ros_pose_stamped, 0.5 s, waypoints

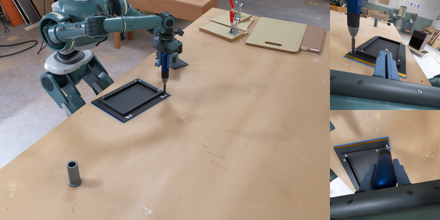R 525 -51 176, 0 -1 -100, 99 -17 0, 35. L 419 71 91, 1 -100 -3, -100 -1 0, 2. Base. Camera 1247 -1395 991, -39 72 -58, 88 48 2
right_pose: {position: {x: 0.5254, y: -0.0511, z: 0.1763}, orientation: {x: 0.764, y: 0.645, z: -0.003, w: 0.005}}
right_gripper: {position: 0.0350}
left_pose: {position: {x: 0.4188, y: 0.0705, z: 0.0908}, orientation: {x: 0.507, y: -0.506, z: 0.496, w: 0.491}}
left_gripper: {position: 0.0023}
base: {forward: 0.0000, left: 0.0000, turn_left: 0.000}

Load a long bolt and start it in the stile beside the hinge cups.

right_pose: {position: {x: 0.5222, y: -0.0482, z: 0.2066}, orientation: {x: 0.765, y: 0.644, z: -0.001, w: -0.001}}
right_gripper: {position: 0.0000}
left_pose: {position: {x: 0.4198, y: 0.0703, z: 0.0908}, orientation: {x: 0.510, y: -0.504, z: 0.495, w: 0.491}}
left_gripper: {position: 0.0049}
base: {forward: 0.0000, left: -0.0001, turn_left: 0.000}
